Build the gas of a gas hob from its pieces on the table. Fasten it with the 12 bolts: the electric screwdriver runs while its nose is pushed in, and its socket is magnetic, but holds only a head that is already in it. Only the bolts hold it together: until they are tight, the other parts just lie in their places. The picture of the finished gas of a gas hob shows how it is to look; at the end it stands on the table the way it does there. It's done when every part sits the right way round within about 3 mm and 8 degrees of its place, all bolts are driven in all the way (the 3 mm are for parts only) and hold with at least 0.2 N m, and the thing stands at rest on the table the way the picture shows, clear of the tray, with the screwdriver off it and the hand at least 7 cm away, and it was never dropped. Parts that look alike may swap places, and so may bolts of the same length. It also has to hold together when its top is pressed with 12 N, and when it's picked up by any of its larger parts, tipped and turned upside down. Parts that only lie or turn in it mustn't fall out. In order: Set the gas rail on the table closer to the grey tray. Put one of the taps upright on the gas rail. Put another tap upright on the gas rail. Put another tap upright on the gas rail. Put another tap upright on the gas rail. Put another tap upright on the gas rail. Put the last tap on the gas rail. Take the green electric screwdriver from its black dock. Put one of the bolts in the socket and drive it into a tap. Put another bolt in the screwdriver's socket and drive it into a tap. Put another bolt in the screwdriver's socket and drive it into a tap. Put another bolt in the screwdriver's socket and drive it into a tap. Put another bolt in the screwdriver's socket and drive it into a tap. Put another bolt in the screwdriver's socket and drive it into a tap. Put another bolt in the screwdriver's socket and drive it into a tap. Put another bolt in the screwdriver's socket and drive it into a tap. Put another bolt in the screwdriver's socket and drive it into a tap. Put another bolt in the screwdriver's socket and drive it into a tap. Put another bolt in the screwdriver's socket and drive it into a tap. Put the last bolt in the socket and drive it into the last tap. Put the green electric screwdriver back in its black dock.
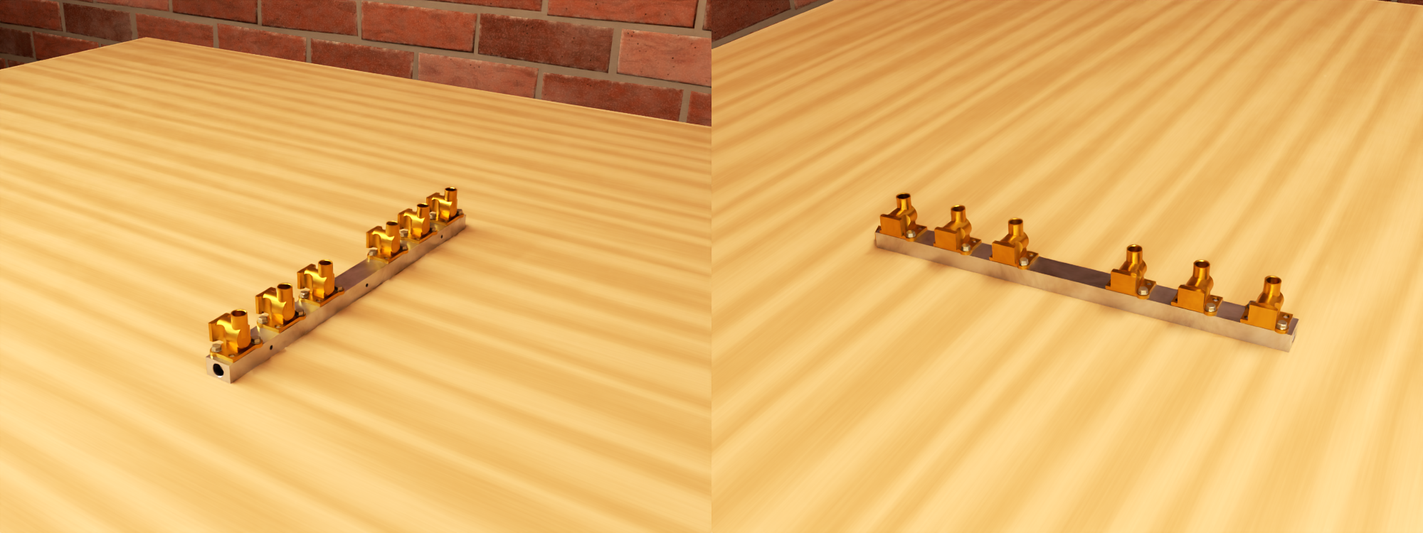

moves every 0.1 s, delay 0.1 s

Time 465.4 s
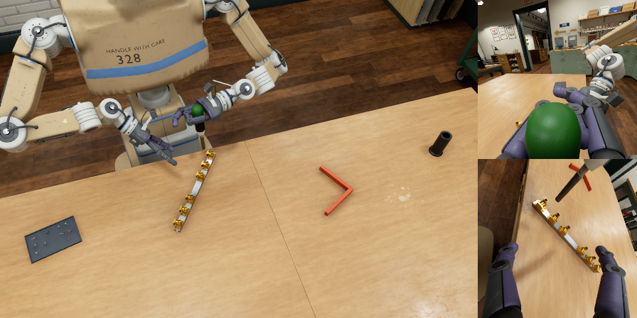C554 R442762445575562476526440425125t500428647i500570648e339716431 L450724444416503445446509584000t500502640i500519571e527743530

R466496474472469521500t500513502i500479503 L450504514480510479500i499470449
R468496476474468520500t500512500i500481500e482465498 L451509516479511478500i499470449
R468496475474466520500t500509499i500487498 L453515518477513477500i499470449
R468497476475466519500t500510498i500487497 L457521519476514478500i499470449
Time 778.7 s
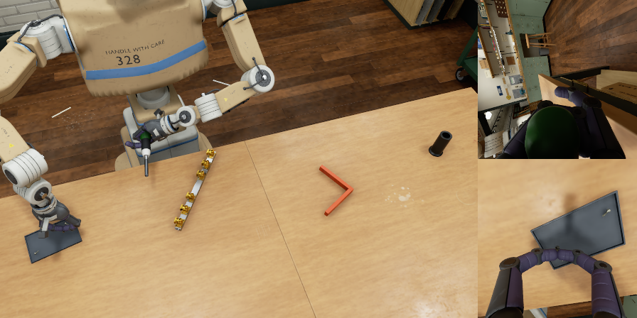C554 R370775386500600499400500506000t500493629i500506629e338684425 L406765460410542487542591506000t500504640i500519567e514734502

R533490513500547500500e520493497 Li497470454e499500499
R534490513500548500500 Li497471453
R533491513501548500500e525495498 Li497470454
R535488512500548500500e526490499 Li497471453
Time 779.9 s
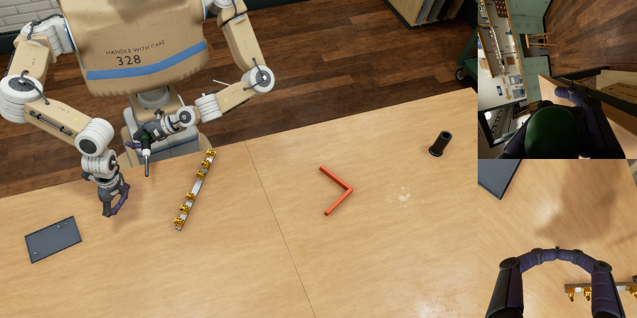C554 R412764400499600500548500587000t500493629i500506630e367676425 L406765460410542487542591506000t500504640i500519567e514734502

R532490513500547500500t500507496i500488492e531496509 Li497470454
R533489513500547500500 Li497471453
R528493514500541500500e527500511 Li497470454
R521492513500532500500 Li497471453
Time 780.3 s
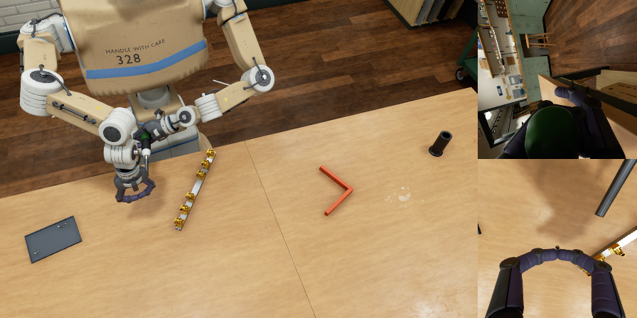C554 R425760405499600501592500539000t500493629i500506630e379674428 L406766460410542487542591506000t500504640i500519567e513734502

R512494511500520500500 Li497470454
R505496509500510499500 Li497471453
R500499506 L500499497i497470454
R499499503500501500500 L501499492i497471453
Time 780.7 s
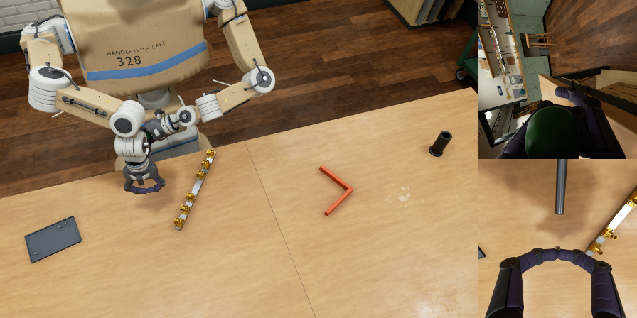C554 R430759409500600501599500514000t500493629i500506630e383673430 L406765460410542487542591506000t500504640i500519567e514735501

L502498485i497470454
L503497481i497471453
L502497483i497470454
L502498487499499499500i497471453
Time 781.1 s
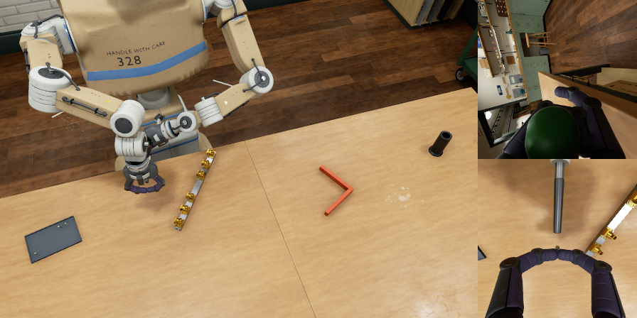C554 R430759409499600501599500514000t500493629i500506630e383673430 L407765453410542487542591506000t500504640i500519567e512733499

L501498493i497470454
Li497471453
Li497470454
Li497471453
Ri500488491 Li497470454
Li497471453
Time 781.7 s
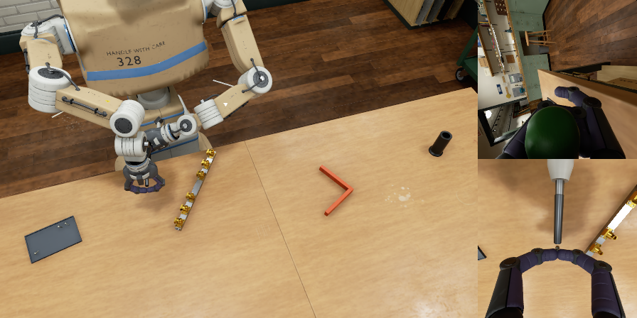C554 R430759409500600501599500514000t500493629i500506630e383673430 L407765451410542487542591506000t500504640i500519567e511732497

Li497470454
Li497471453
Li497470454
Li497471453
Li497470454
Li497471453
Li497470454
Li497471453
Li497470454
Li497471453
Li497470454
Li497471453
Li497470454
Rt500508495i500486489 Li497471453
Ri500485489 L500499500i497470454
Rt500509494i500485488 L500500499i497471453
L500499498i497470454
L500499497i497471453
L501498496i497470454
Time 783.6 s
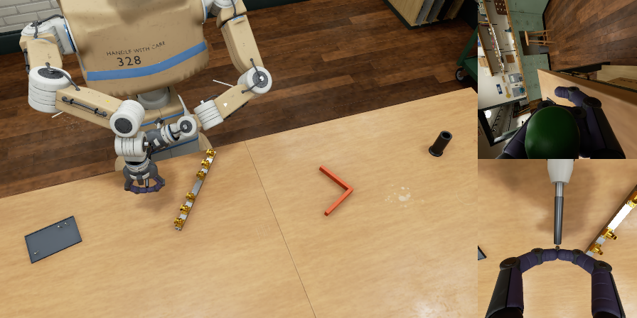C554 R430759409500600501599500514000t500493629i500506630e383673430 L407766450410542487542591506000t500504640i500519567e511732497

Ri500484488 L501498496i497471453
Rt500509495 L501498495i497470454
L501498494i497471453
L501498494i497470454
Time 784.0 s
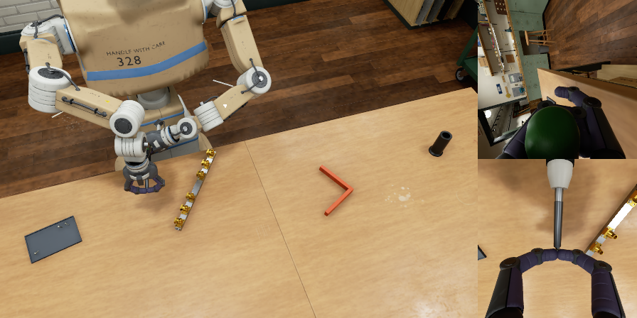C554 R430759409500600501599500514000t500493629i500506630e383673430 L407766448410542486542591506000t500504640i500519567e510731496

L502498495i497471453
L502498496i497470454
Li497471453
Li497470454
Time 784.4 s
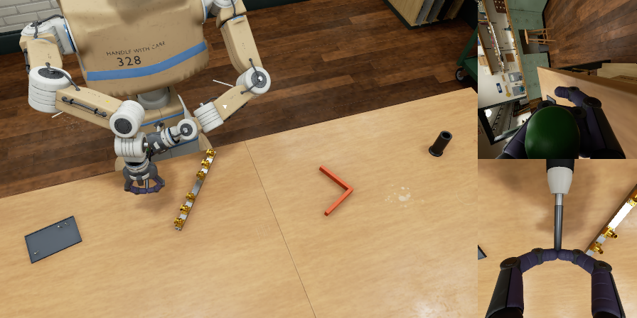C554 R430759408500600501599500514000t500494629i500507630e383673430 L407766447411542486542591506000t500504640i500519567e510731496

L501497499i497471453
Ri500484487 L501497501i497470454
L500498503i497471453
L500498503i497470454
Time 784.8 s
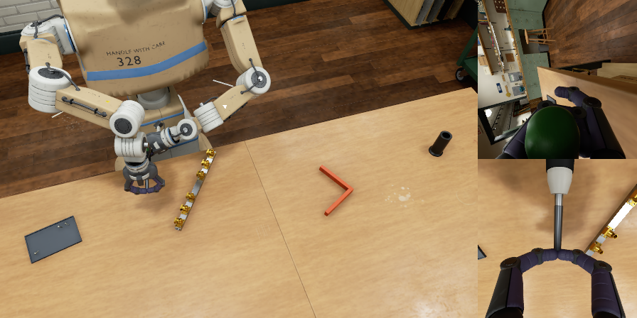C554 R430759408500600501599500514000t500494629i500507630e383673430 L407766447411542486542591506000t500504640i500519567e510731496

L500498503i497471453
Li497470454
Li497471453
Li497470454
Li497471453
Li497470454
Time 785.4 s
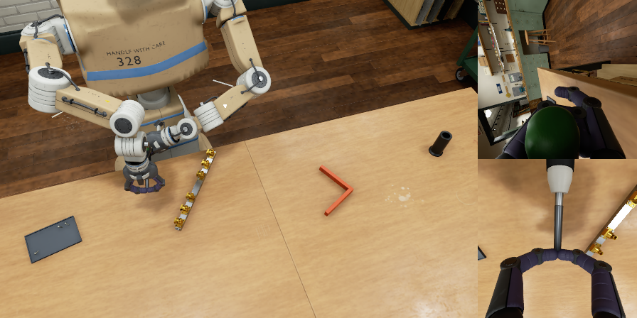C554 R430759409500600501599500514000t500494629i500507630e383673430 L407766448410542486542591506000t500504640i500519567e510731496

Li497471453
Li497470454
Li497471453
Li497470454
Li497471453
Li497470454
Li497471453
L500498501500501499500i497470454
Li497471453
Li497470454
Li497471453
Li497470454
Li497471453
Li497470454
Li497471453
Li497470454
Li497471453
Li497470454
Li497471453
Li497470454
Li497471453
Li497470454
Li497471453
Li497470454
Li497471453
Rt500506496i500487491 Li497470454
Rt500502499i500495497 Li497471453
Rt500499500i500501500 Li497470454
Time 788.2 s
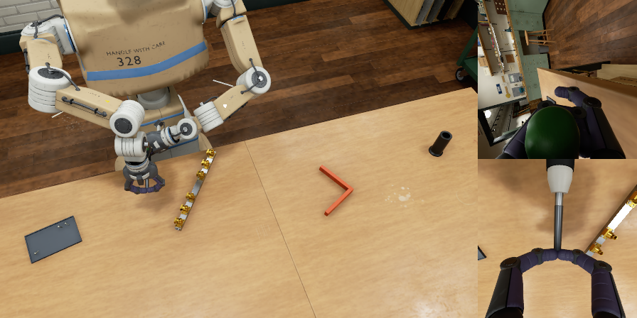C554 R430759409500600501599500514000t500493629i500507630e383673430 L407766448410542487542591506000t500504640i500519566e510731496

Rt500497500i500503500 Li497471453
Rt500494500i500506500 Li497470454
Rt500486502i500512501 Li497471453
Rt500485502 Li497470454
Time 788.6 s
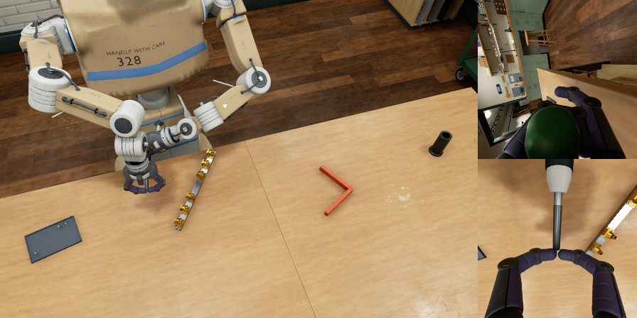C554 R430759409500600501599500514004t500489629i500510630e383673430 L407766448410543487542591506000t500504640i500519566e510731496

Rt500490500 Li497471453
Rt500498499 Li497470454
Rt500503499 Li497471453
Li497470454
Li497471453
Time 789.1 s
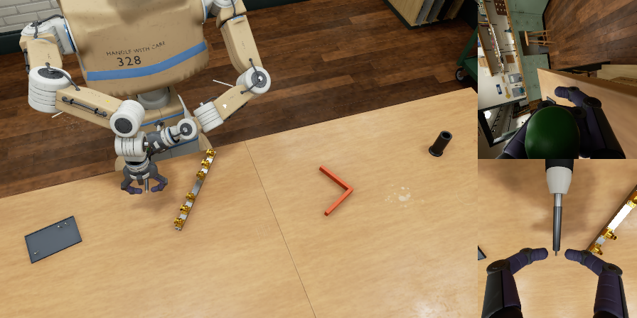C554 R430759409500600501599500514023t500479630i500519631e383673430 L407766448410543487542590506000t500504640i500519566e510730496

R500499501 L500498502i497470454
R501499498501502497500 L500495506501498500500i497471453
R502500495503505493500 L501490510504496502500i497470454
R503501493506512486500 L503478513510491506500i497471453
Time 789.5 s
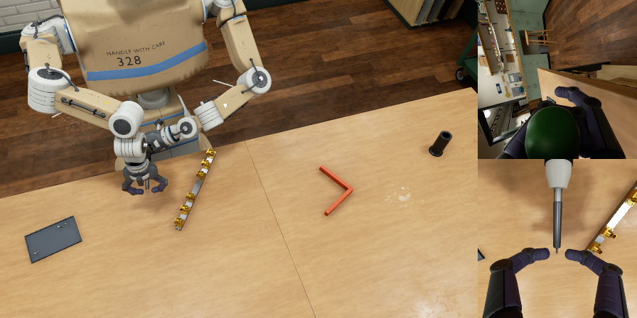C554 R431759408502600502599498512022t500481630i500519631e383674430 L407765449410542486541591508000t500504640i500519566e510731496

R505502494510519478500t500494500i500506500 L506467513517487510500i497470454
R507503498515525473500t500486502i500518506 L510457507521483513500i497471453
R508505501519529470500t500494501i500510506 L513452500524482515500i497470454
R510505503521532471500t500491502i500513505 L517453491525482517500i497471453
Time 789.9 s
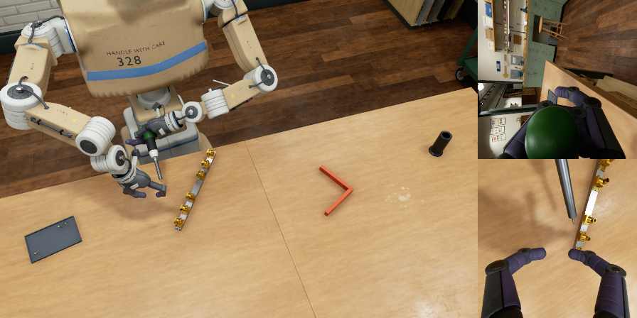C554 R434760406535593512593468481039t500472631i500528634e366681424 L411751452409533477523590538000t500504640i500519566e516735503

R511504503523533474500t500491509i500514510 L519457483524484518500i497470454
R513505504525535477500t500472514i500527510 L522462475523485518500i497471454
R514506505527536480500t500465513i500537508e467545512 L524466469522487518500i497470454
R515506506528537483500t500465506i500526503 L525472464521488517500i497471454
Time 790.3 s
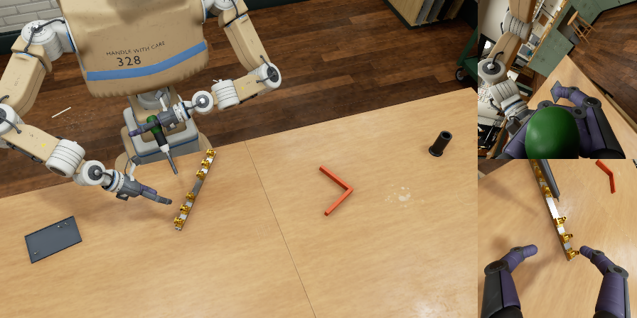C554 R440763407570571513558456431080t500454643i500550646e345700424 L419734443408521465490572568000t500504640i500519566e519736506

R517506507528538484500t500480501i500518500 L526476460520489517500i497470454
R517505507526539486500t500490499 L525482459518491517500i497471454e497493491
R516505507523539487500 L526486458517491516500i497470454
R514507507518534489500t500499500e498532516 L526490457516492516500i497471454
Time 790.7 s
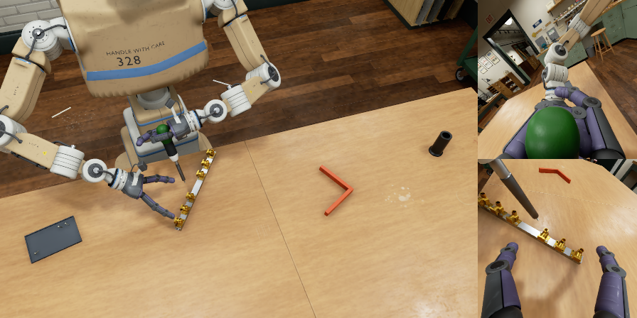C554 R447765408585553493503482402126t500426646i500574647e336717431 L429726426410509457465544582000t500504640i500519566e519734504

R511509507513527492500 L527493457515493516500i497470454
R507510505508518495500 L527497456515494516500i497471454
R504508504504510497500 L525500459514494514500i497470454
R502504503 L520504467512495511500i497471454
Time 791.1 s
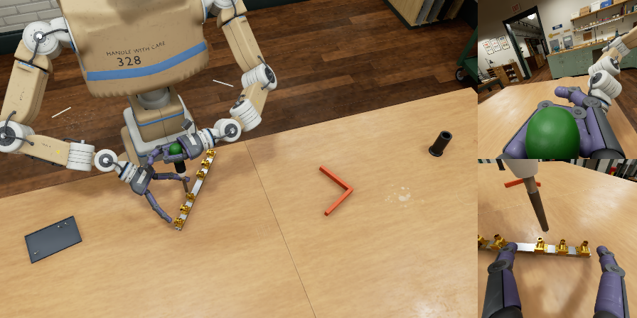C554 R450769409584547473470500405126t500425646i500574647e336727437 L440724407413499450451515586000t500504640i500519566e515730498

L514508477509496508500i497470454
L508509488i497471454
L503508496502499501500i497470454
Li497471454
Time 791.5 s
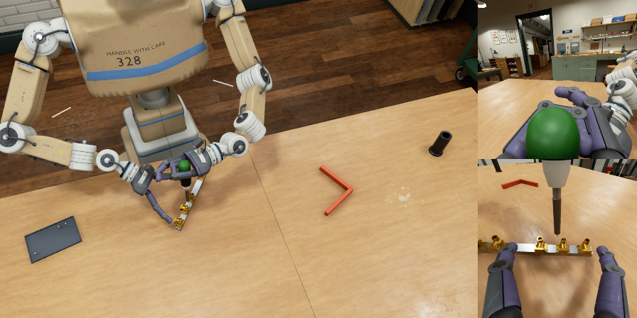C554 R451770409584547472468500405126t500425646i500574647e337729438 L445728398416495447447501585000t500504640i500519566e510726493

L500500501i497470454
L500498502500499499500i497471454
Li497470454
L501498502i497471454
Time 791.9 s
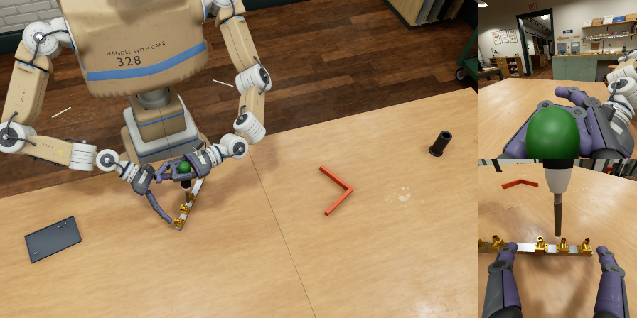C554 R451770409584547472468500405126t500425646i500574647e337729438 L445728398416495446446500584000t500504640i500519566e510726493

Li497470454
Li497471454
Li497470454
Li497471454
Li497470454
L500498502501500500500i497471454
Li497470454
Li497471454
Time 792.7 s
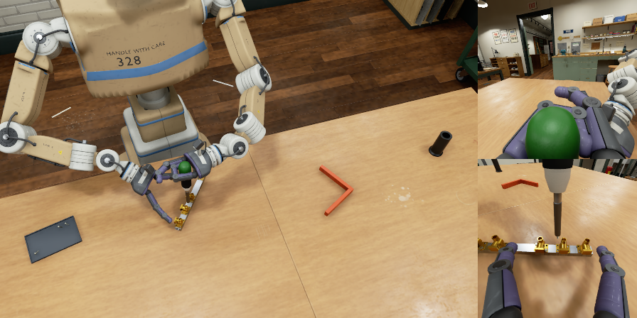C554 R451770409584547472468500405126t500425646i500574647e337729438 L445729398416495446446500584000t500504640i500519566e510726493

Li497470454
Li497471454
Li497470454
Li497471454
Li497470454
Li497471454
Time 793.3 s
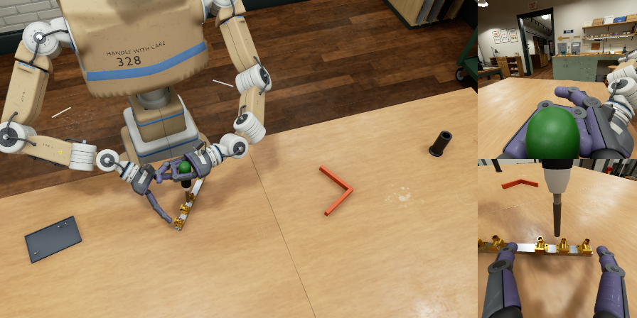C554 R451770409584547472468500405126t500425646i500574647e337729438 L445729398416495446446500584000t500504640i500519566e510727493

Li497470454
Li497471454
Li497470454
Li497471454
Li497470454
Li497471454
Li497470454
Li497471454
Li497470454
Li497471454
Li497470454
Li497471454
Li497470454
Li497471454
Li497470454
Li497471454
Li497470454
Li497471454
Li497470454
Li497471454
Li497470454
Li497471454
Li497470454
Li497471454
Li497470454
Li497471454
Li497470454
Li497471454
Li497470454
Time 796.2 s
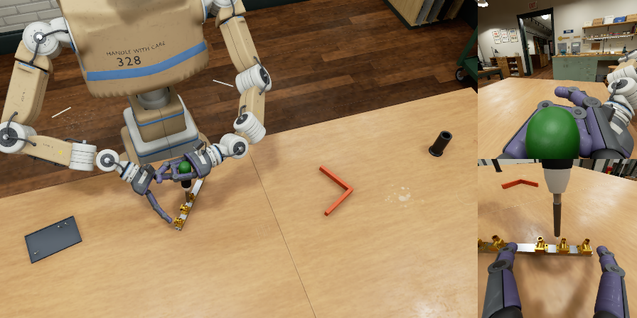C554 R451770409584547472468500405126t500425646i500574647e337729438 L445729398416495446446500584000t500504640i500519566e510727493

Li497471454
Li497470454
Li497471454
Li497470454
L500499502i497471454
L501501502i497470454
L501503502i497471454
L502506501i497470454
L501508501i497471454
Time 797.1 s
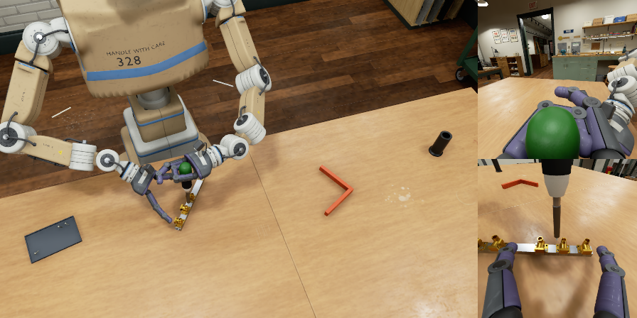C554 R451770409584547472468500405126t500425646i500574647e337729438 L445730398416495446446500584000t500504640i500519566e510727493

L501507501i497470454
L500506502i497471454
L499503501500500499500i497470454
Li497471454
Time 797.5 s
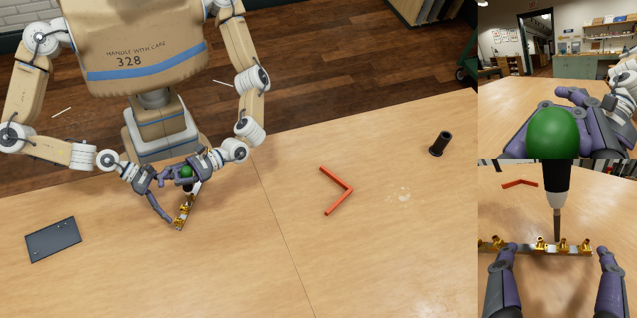C554 R451770409584547472468500405126t500425646i500574647e337729438 L446734398416495446446500584000t500504640i500519566e509727493

Li497470454
L500498502i497471454
Li497470454
Li497471454
Li497470454
Li497471454
Li497470454
Li497471454
Li497470454
Li497471454
Li497470454
Li497471454
Li497470454
Li497471454
Li497470454
Li497471454
Li497470454
Li497471454
L500498502i497470454
L499499502i497471454
L499500502i497470454
L499500502i497471454
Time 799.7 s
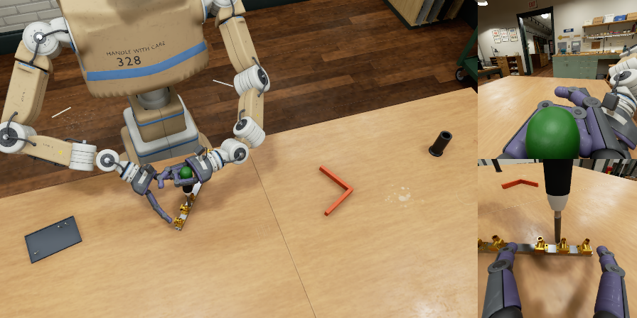C554 R451770409584547472468500405126t500425646i500574647e337729438 L445734397416496446446500584000t500504640i500519566e508727493

L500500502i497470454
L500501502i497471454
Li497470454
Li497471454
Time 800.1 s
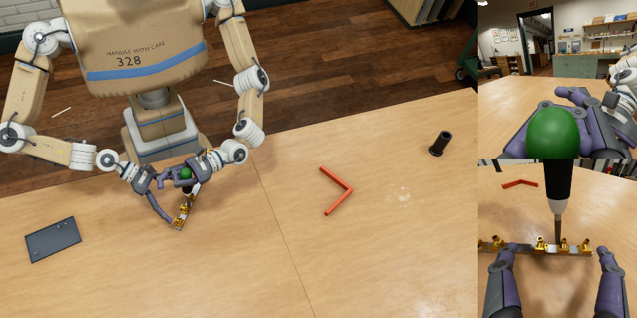C554 R451770409584547472468500405126t500425646i500574647e337729438 L445735397416496446446500584000t500504640i500519566e508727492

Li497470454
Li497471454
Li497470454
Li497471454
L500499502i497470454
Li497471454
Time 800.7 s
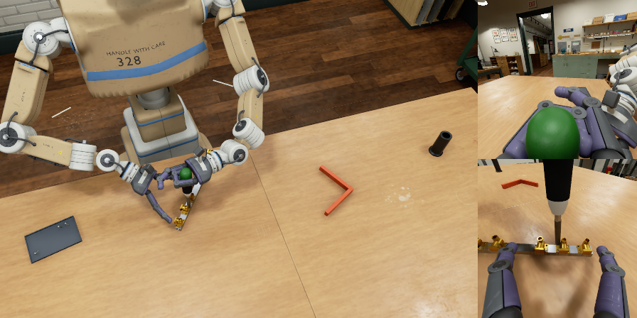C554 R451770409584547472468500405126t500425646i500574647e337729438 L445736397416496446446500584000t500504640i500519566e508727492

L500500502i497470454
L500501502i497471454
L500502502i497470454
L500502502i497471454
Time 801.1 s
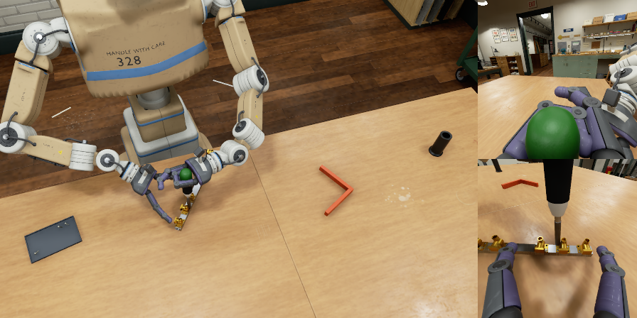C554 R451770409584547472468500405126t500425646i500574647e337729438 L445736397416496446446500584000t500504640i500519566e508727492

R500499501 L500503502i497470454
L501503502i497471454
L501503502i497470454
Li497471454
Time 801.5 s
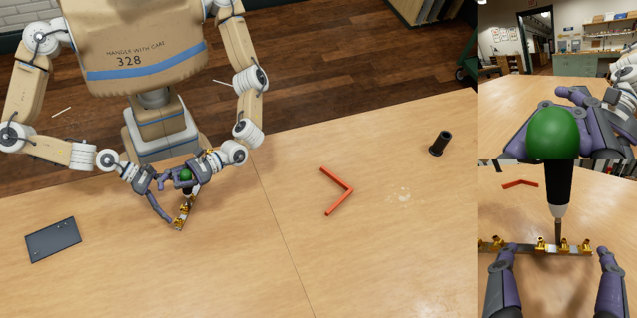C554 R451770409584547472468500405126t500425646i500574647e337729438 L445737397416497446446500584000t500504640i500519566e508726492

Li497470454
Li497471454
L500502503i497470454
Li497471454
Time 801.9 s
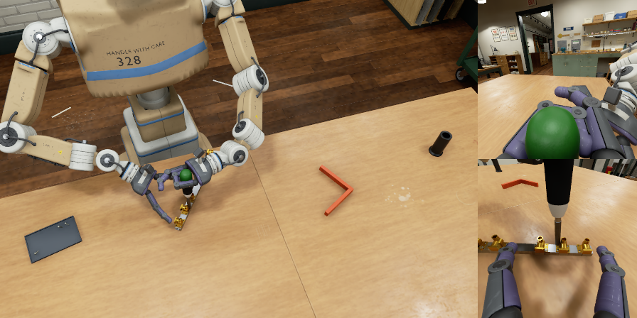C554 R451770409584547472468500405126t500425646i500574647e337729438 L445737397416497446446500584000t500504640i500519566e508726492

Li497470454
L501502502i497471454
L501503502i497470454
Li497471454
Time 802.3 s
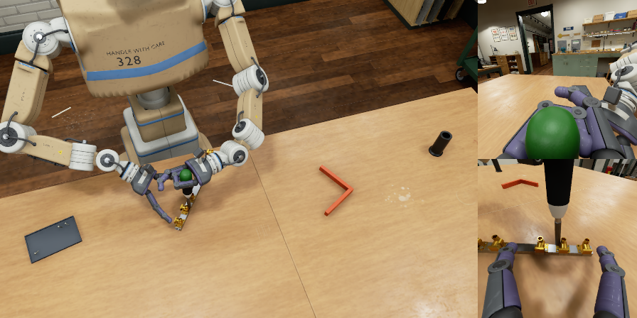C554 R451770409584547472468500405126t500425646i500574647e337729438 L445737397416497446446500584000t500504640i500519566e507726492

Li497470454
L500502503i497471454
Li497470454
Li497471454
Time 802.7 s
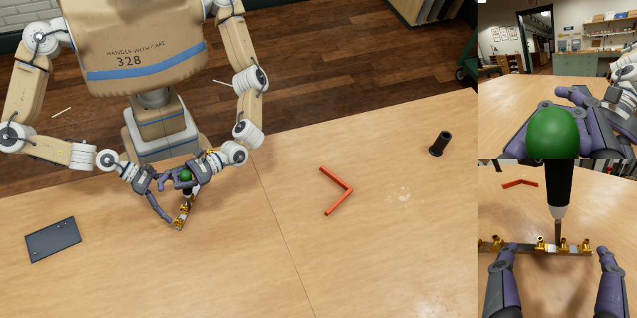C554 R451770409584547472468500405126t500425646i500574647e337729438 L445738397416497446446500584000t500504640i500519566e507726492

L501503503i497470454
Li497471454
Li497470454
Li497471454
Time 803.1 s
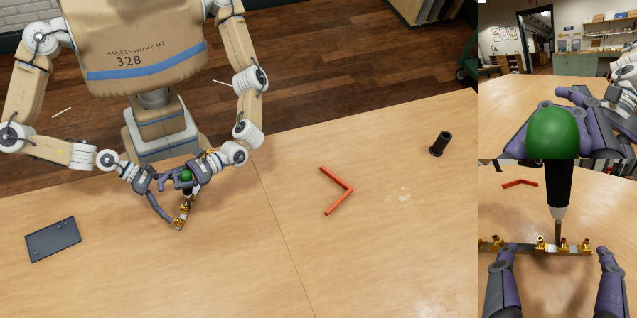C554 R451770409584547472468500405126t500425646i500574647e337729438 L445738397416497446446500584000t500504640i500519566e507726492

Li497470454
Li497471454
Li497470454
L500503503i497471454
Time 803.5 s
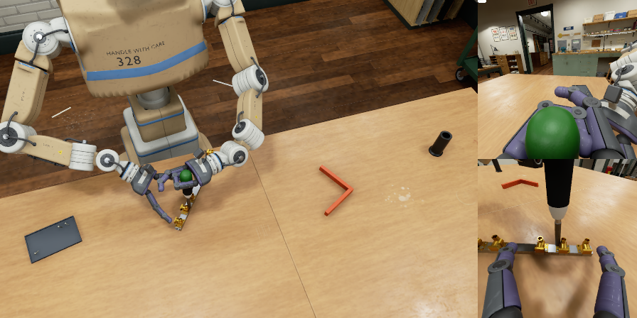C554 R451770409584547472468500405126t500425646i500574647e337729438 L445738397416497446446500584000t500504640i500519566e507726492

Li497470454
Li497471454
Li497470454
Li497471454
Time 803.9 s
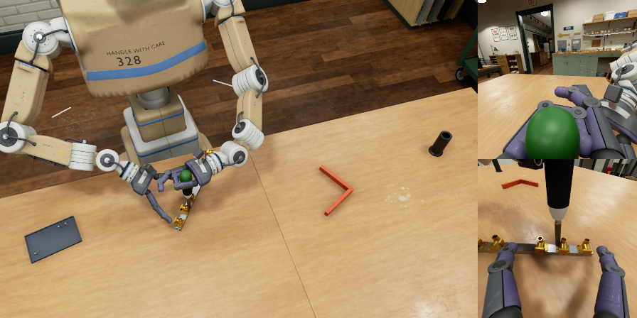C554 R451770409584547472468500405126t500425646i500574647e337729438 L445738397416497446446500584000t500504640i500519566e507726492

Li497470454
Li497471454
Li497470454
Li497471454
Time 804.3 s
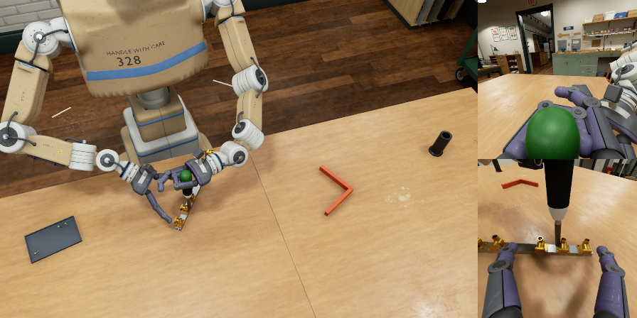C554 R451770409584547472468500405126t500425646i500574647e337729438 L445738397416497446446500584000t500504640i500519566e507726492

Li497470454
Li497471454
Li497470454
Li497471454
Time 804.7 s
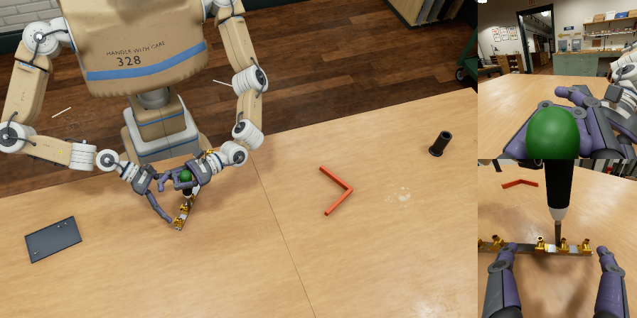C554 R451770409584547472468500405126t500425646i500574647e337729438 L445738397416497446446500584000t500504640i500519566e507726492

Li497470454
Li497471454
Li497470454
Li497471454
